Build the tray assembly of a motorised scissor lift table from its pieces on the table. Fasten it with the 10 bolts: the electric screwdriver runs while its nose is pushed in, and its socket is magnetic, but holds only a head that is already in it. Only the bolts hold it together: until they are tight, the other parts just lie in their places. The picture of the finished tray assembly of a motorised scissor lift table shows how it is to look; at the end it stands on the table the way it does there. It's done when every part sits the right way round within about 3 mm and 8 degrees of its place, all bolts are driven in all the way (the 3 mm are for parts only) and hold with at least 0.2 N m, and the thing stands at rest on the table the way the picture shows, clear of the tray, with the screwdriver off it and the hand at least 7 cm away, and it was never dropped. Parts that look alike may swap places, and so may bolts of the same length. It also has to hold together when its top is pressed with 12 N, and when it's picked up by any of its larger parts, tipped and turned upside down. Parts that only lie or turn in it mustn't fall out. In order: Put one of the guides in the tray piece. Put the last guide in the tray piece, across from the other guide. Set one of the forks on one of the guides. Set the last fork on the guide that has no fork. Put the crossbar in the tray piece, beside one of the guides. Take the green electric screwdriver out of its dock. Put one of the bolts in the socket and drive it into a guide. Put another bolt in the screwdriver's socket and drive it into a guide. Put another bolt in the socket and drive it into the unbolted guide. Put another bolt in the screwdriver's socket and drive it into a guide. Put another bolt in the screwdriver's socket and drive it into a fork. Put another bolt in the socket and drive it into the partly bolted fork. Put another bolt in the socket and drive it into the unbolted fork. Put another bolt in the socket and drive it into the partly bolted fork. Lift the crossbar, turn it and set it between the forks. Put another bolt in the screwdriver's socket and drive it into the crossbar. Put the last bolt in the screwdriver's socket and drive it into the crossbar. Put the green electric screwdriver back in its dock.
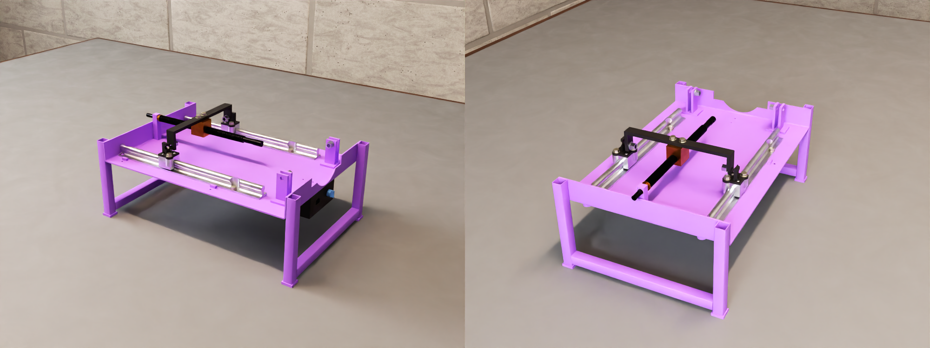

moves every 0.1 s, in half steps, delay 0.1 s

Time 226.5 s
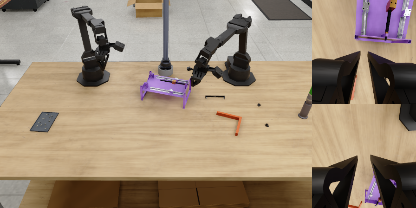C539 R430681545501600500504500600024 L552702534479596517533491594014

L615496402486498496500
L619498410486498494500
L623500416486498494500
L625502420488498494500
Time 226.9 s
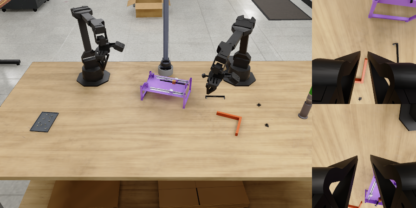C539 R430681545501600500504500600024 L570703520482598511532495594014

L628506426488498492500
L632510431490498492500
L636512439490498492500
L638516447492500492500
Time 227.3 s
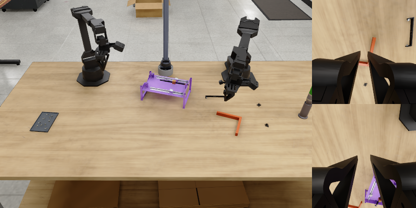C539 R430681545501600500504500600024 L590705509486599507532498595014

L643520457494500490500
L643526465496498490500
L641530473496498490500
L639534479496498490500
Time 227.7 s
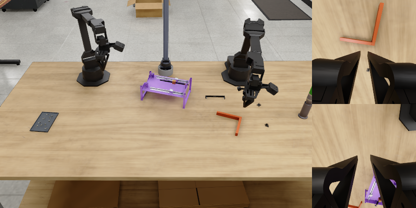C539 R430681545501600500504500600024 L613710502491599504533499595014

L634538485496500490500
L620540492
L600544497498500494500
L570552500
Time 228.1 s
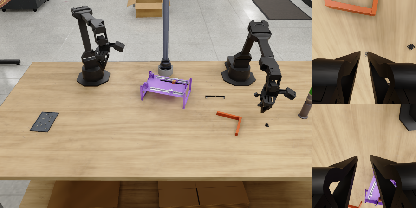C539 R430681545501600500504500600024 L633716500495600503533498594014

L544556500498500496500
L520554499
L506542498
hold
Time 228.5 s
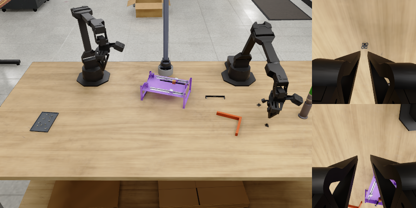C539 R430681545501600500504500600024 L640726501497600503532498595014

L502504496
L502488494496500498500
L502480492494500498500
hold
hold
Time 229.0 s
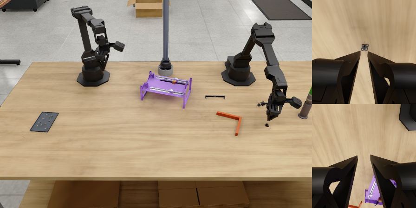C539 R431681545501600500504500600024 L641728501497600503532498595014

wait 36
L500480492
hold
hold
hold
hold
hold
hold
hold
hold
hold
hold
hold
hold
hold
hold
hold
hold
L500496494496500502500
L500514498
L498528500496500504500
L500538502498498504500
L500534500
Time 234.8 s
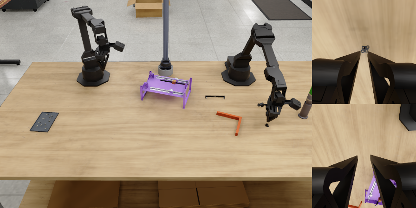C539 R431681545501600500504500600024 L640732501495600503533499595014

L502528498
L502516498
L502506496
L502492494496500500500
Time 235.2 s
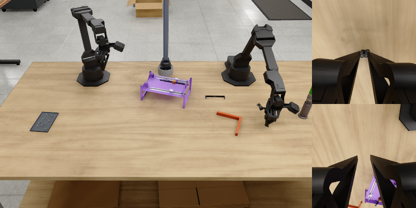C539 R431681545501600500504500600024 L640736501495600503532499595014

L502482492494500500500
L502480490
hold
L504478490
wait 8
L506478490
hold
hold
hold
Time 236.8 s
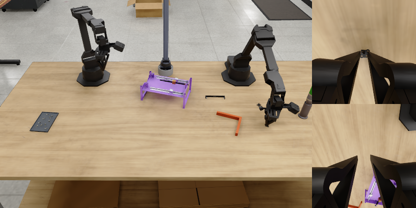C539 R431681545501600500504500600024 L640736501495600503532499595014

hold
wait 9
L502480490494500500486
hold
hold
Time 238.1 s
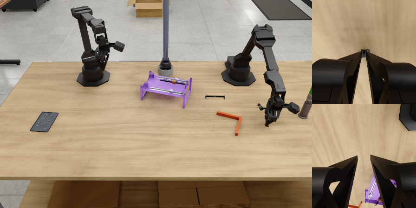C539 R431681545501600500504500600024 L640736501495600503532499595003

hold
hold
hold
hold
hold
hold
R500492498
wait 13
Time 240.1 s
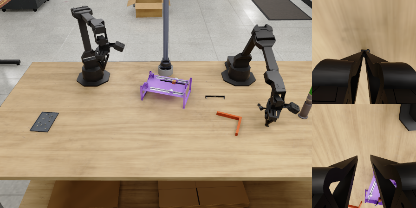C539 R431681545501600500504500600024 L640736501494600503532499595003

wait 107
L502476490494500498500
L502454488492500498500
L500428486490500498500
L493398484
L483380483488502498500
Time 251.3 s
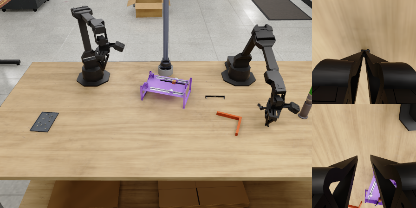C539 R430681545501600500504500600024 L640734501494600503532499595003

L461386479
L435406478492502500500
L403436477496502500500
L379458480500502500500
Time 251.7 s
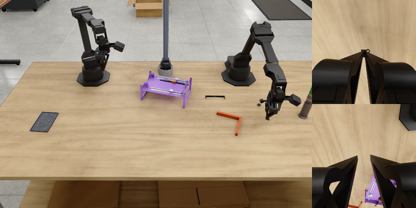C539 R430681545501600500504500600024 L636723500495600502532500595003

L361466483
L354470489500504500500
L350466495
L352462501498502498500
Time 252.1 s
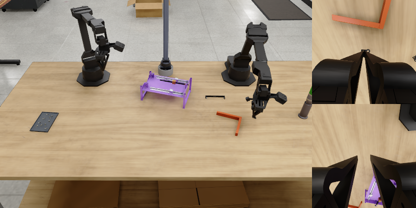C539 R430681545501600500504500600024 L614718498495600504532498595003

L352462509
L354464517
L357464525498502500500
L361464531498502500500
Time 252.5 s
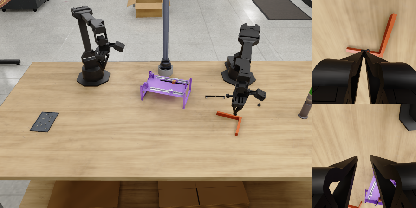C539 R430681545501600500504500600024 L590714500496600504532497595003

L363464537498502500500
L365464543498502500500
L366462551498502500500
L370460558498502500500
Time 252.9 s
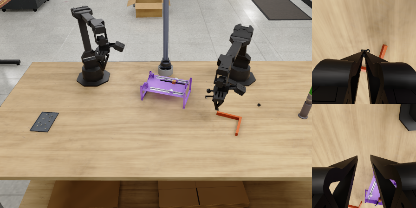C539 R430681545501600500504500600024 L572711505497600505532496595003

L372462566498502500500
L374462574
L379464580498502500500
L383464588
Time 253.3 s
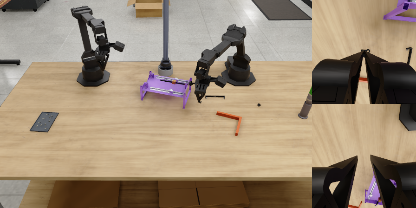C539 R430681545501600500504500600024 L549707517499600506532495595003

L387464594498502500500
L393464598
L403466595
L417472589496502500500
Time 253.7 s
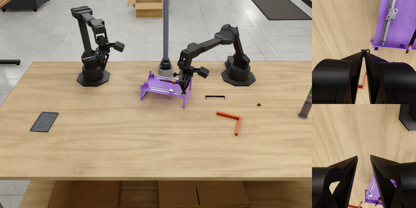C539 R430681545501600500504500600024 L532704533500600506532494595003

L433484574
L450496560
L467502539496500504500
L481504521494498508500
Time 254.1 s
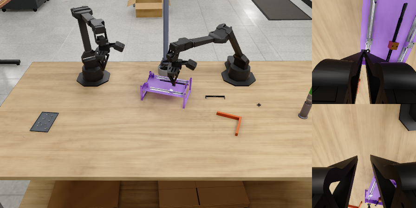C539 R430681545501600500504500600024 L521703545501600505533495594003

L492512508
L496508500
L498492500
L498480500
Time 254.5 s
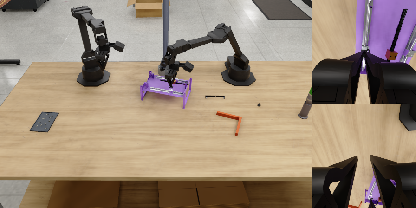C539 R430681545501600500504500600024 L520710547501600505532495595003

L498478498496500506500
L496476498
L496476496
hold
hold
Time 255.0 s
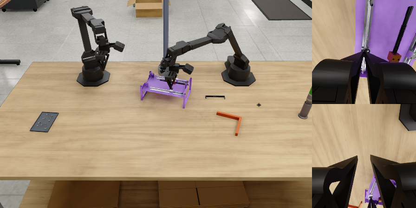C539 R430681545501600500504500600024 L520711547501600505532495595003

L498476498
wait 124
L496476498498500504500
L498486496
L500498496500498502500
L500502496
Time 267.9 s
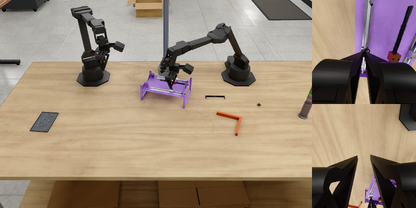C539 R430681545501600500504500600024 L520711547501600505532495595003

hold
L500490498
L498478498498500504500
L496476498
L496474498
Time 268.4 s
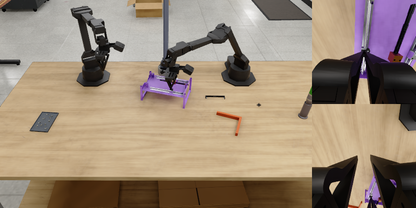C539 R430681545501600500504500600024 L521712547501600506531494595003

L496476498496500506500
hold
hold
L496476498
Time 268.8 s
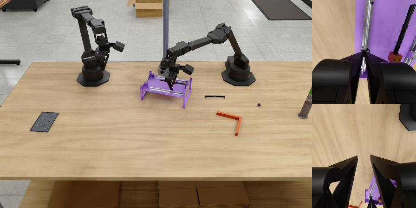C539 R430681545501600500504500600024 L520712547501600506531494595003

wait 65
L498480498
L498482498
L498486498
L498486498
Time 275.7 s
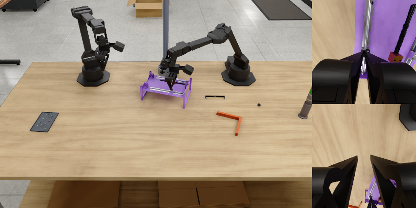C539 R430681545501600500504500600024 L520713547501600505531495595003

L498484498
L500484498
L500484498498500504500
L500486498
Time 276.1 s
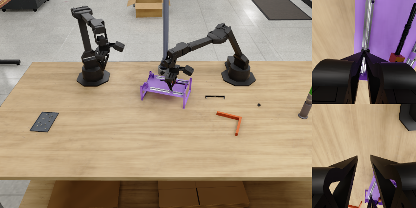C539 R430681545501600500504500600024 L520714547501600505531495595003

hold
hold
L500486498498500502500
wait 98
L498482498498500504500
L498476498496500504514
L498476498496500506510
hold
hold
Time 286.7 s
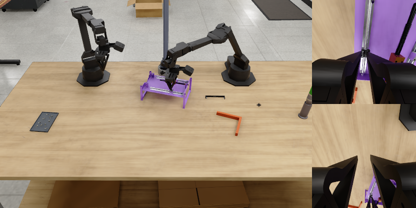C539 R430681545501600500504500600024 L520714547501600505531495595013

L496470496
L496460496498500504500
L496444494
L500416490496500506500
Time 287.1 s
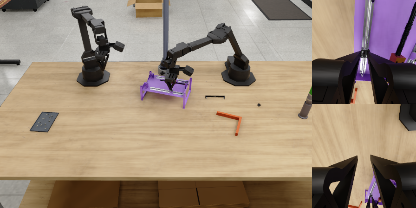C539 R430681545501600500504500600024 L520713547501600505531495595013

L511400482496498508504
L533408467498496508500
L556424450498492508505
L580440431498488508500
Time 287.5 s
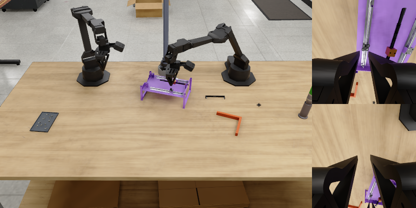C539 R430681545501600500504500600024 L522706546501600506531494595017

L597456421498486510504
L609468418500484510500
L615474420500484510504
L620474428500482510500
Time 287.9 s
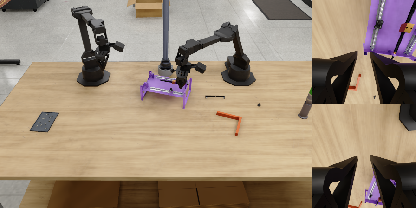C539 R430681545501600500504500600024 L535703534499600509526492596025

L624476436498482510500
L626478444498482510500
L630480452498482510500
L633482459498482510500
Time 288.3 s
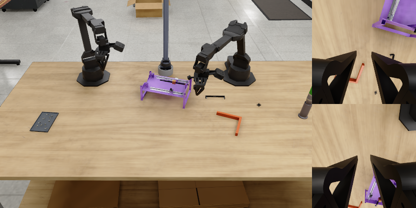C539 R430681545501600500504500600024 L558704522496599512515489598029

L635484467496480510500
L635486475496480510500
L635486481496480510500
L638490491494480510500
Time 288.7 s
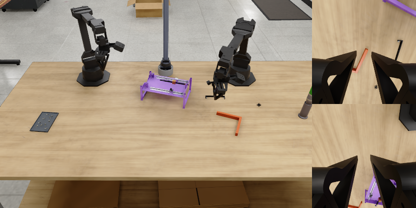C539 R430681545501600500504500600024 L579706517491599513505487599029

L638492499494478510500
L636494509494478510500
L635496517494478510500
L633498527494476510500
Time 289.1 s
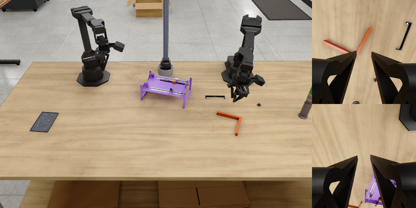C539 R430681545501600500504500600024 L602709517485598513495486599029

L631498536492476508500
L628500546492474508500
L622504556492474508500
L614508564492474508500
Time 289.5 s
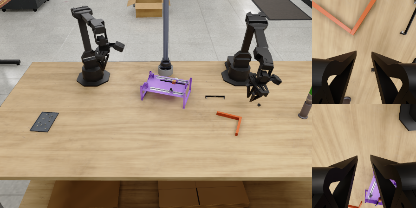C539 R430681545501600500504500600024 L623712523479597511483486597029

L606512570492474508500
L590514567490476506500
L572520560492478504500
L546536544494482504500
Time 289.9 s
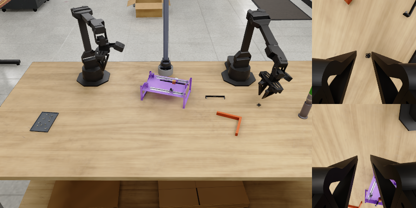C539 R430681545501600500504500600024 L640716535474596506471486595029

L521552531498488502500
L503554518
L492548508
L492532502
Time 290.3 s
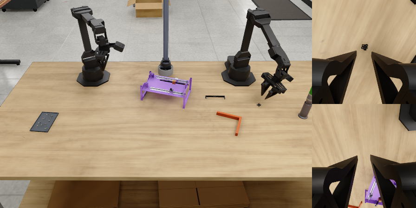C539 R430681545501600500504500600024 L644723540472596504465486593029

hold
L498500494
L502492492496500500500
hold
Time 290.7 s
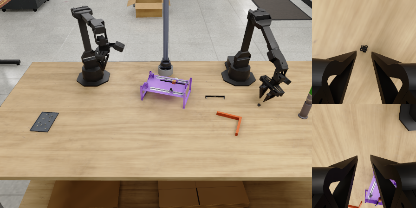C539 R430681545501600500504500600024 L643727540472596504465486592029

L502490492
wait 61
L502494494
L498508496498500500500
L494522496498500502500
L490536498
L488538498500500504500
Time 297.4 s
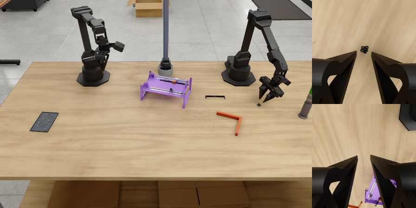C539 R430681545501600500504500600024 L642730540472596504465486592029

L490536498
L492530500
L494520498
hold
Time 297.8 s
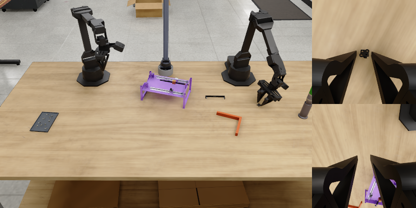C539 R430681545501600500504500600024 L641735541470595504465485592029

L498498494496500498500
L500492492
L502490492
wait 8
L502488494496500498471
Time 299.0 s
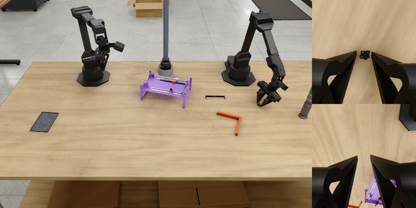C539 R430681545501600500504500600024 L641736540471596504465485592029

hold
hold
hold
hold
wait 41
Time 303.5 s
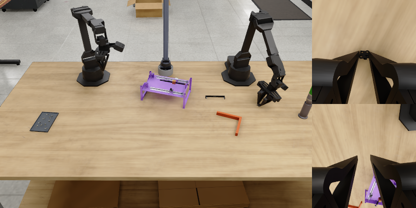C539 R430681545501600500504500600024 L641736540471596504465485592018

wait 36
L504476490
L506458488494500498500
L505434484492502498500
L503412480488504498500
L491406472484514499500
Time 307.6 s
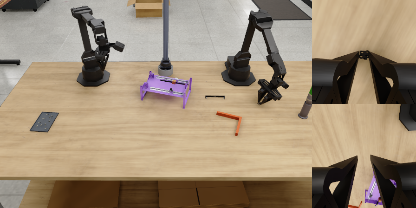C539 R430681545501600500504500600024 L641732540471595504465485593018

L475408461480528499500
L448424444472546499500
L424442429468562501500
L403450421462572501500
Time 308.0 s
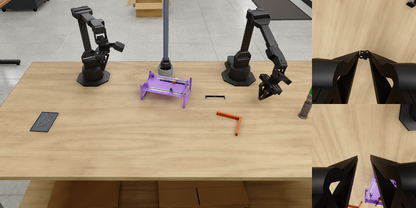C539 R430681545501600500504500600024 L635720533471596500486496599018

L389452420460576501500
L381452426458576503500
R502490498496500498497 L376448432456574504500
R512492498498504494500 L372446442456574506500
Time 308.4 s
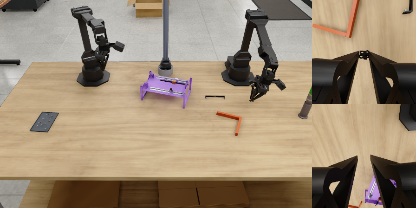C539 R430681545501600500504500600021 L617714523468594493529517594018

R528494497502512488497 L370444448458572505500
R552494496507524478500 L368442458458570505500
R574492493513536470497 L369440464458568505500
R594488493521548461500 L365438475458568505500
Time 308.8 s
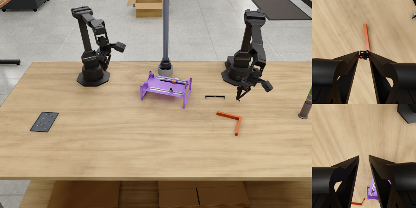C539 R435681545507600503513496599016 L600708517462592488559534573018

R608482494526558455500 L363436483458566507500
R618472494534564451500 L362436493458564507500
R622464494538566451500 L362436499458564509500
R620454492544564452500 L364436509458562509500
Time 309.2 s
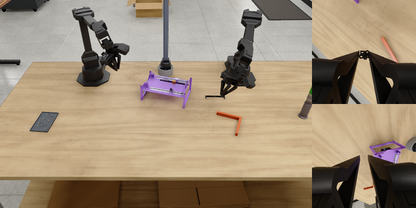C539 R453680545535593515545470584015 L576699516454587485581549532018

R614448488550562452503 L366434517460562511500
R610440486554560454500 L367432525460560511500
R604436484559558456494 L367430533460558511500
R597430481563556460500 L369428541460558513500
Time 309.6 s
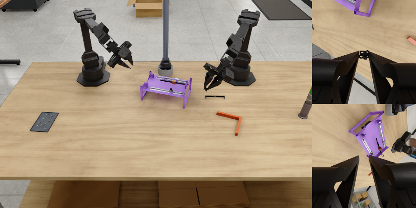C539 R470674544561575524559436550017 L556691520445582486583555492018

R591426477567552462500 L372428546460558513500
R583424475565546464500 L376428554461556515500
R575426477563540466500 L380428560461554515500
R571434482555532470500 L382426566461552517500
